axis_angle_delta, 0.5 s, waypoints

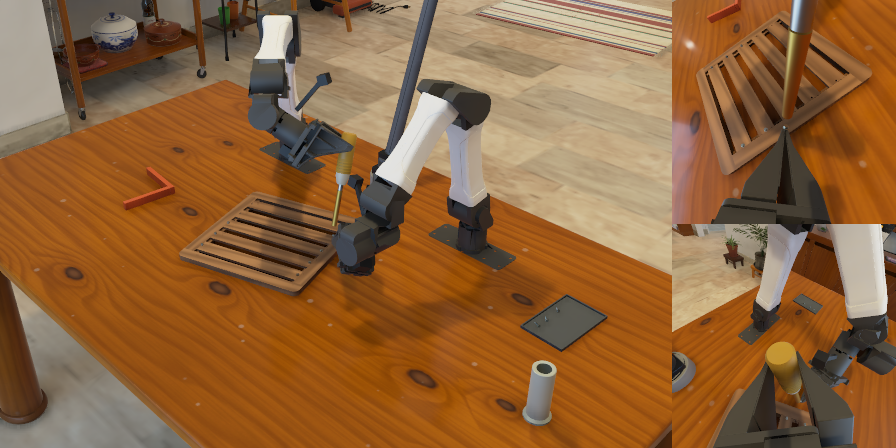R 250 108 251, -40 77 -50, 72 60 34, 31. L 326 145 70, 2 -73 -69, -84 36 -40, 1. Camera 1321 1198 1026, -58 -61 -54, -72 69 -2

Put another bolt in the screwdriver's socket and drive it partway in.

right position: 0.5 0.5 -0.9; gripper: 2.1
left position: 0.0 0.0 0.0; rotation: 0.08 -0.85 -0.53 0.1; gripper: 0.0
